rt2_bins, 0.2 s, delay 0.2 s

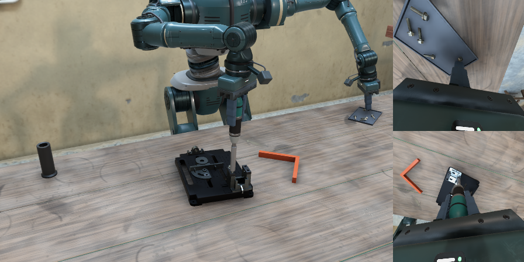R 592 -207 244, 0 0 -100, 50 -87 0, 30. L 290 591 24, 10 19 -98, -91 42 -1, 0. Base. Camera 1364 -634 655, -82 34 -45, 38 92 0

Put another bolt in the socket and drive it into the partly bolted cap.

0 126 127 128 128 128 128 255 128 128 128 128 128 128 254 128 128 128
